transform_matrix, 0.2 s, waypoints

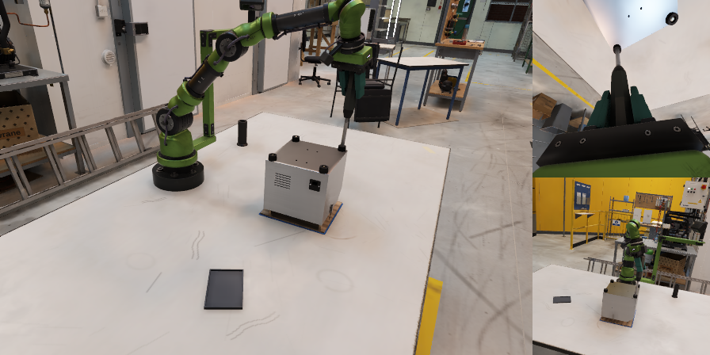R 510 149 352, 9 35 -93, -97 25 0, 33. Camera 752 -830 563, -40 80 -45, 88 47 5
matrix: -0.238 -0.967 0.089 0.510 -0.903 0.254 0.347 0.149 -0.358 0.003 -0.934 0.352; gripper: 0.033

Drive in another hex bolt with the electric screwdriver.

matrix: -0.237 -0.967 0.090 0.511 -0.906 0.254 0.339 0.148 -0.351 -0.001 -0.936 0.351; gripper: 0.000
